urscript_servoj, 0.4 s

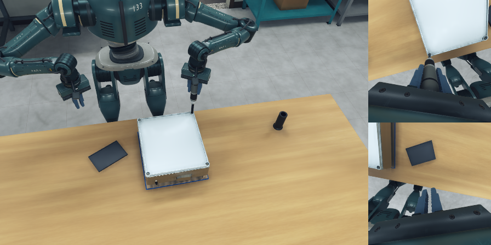R joints 56 58 -58 134 79 -103 45, 323 -216 1024, 0 0 -100, 42 -91 0, 9. L joints 51 67 -53 134 80 -100 31, 321 257 1021, 0 0 -100, -50 -86 0, 30. Torso joints 481. Base. Camera 1211 -20 1978, -60 16 -79, 21 98 4
servoj([0.9763, 1.0176, -1.0094, 2.3407, 1.3781, -1.7997, 0.7816]) # right
rq_move(233) # right
servoj([0.8863, 1.1678, -0.9221, 2.3361, 1.3988, -1.7478, 0.5410]) # left
rq_move(186) # left
set_torso([0.481])
set_base([0.000, 0.000, 0.0000])

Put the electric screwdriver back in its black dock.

servoj([0.9771, 1.0177, -1.0089, 2.3413, 1.3789, -1.8004, 0.7825]) # right
servoj([0.9019, 1.1739, -0.9059, 2.3417, 1.4256, -1.7603, 0.5429]) # left
rq_move(255) # left
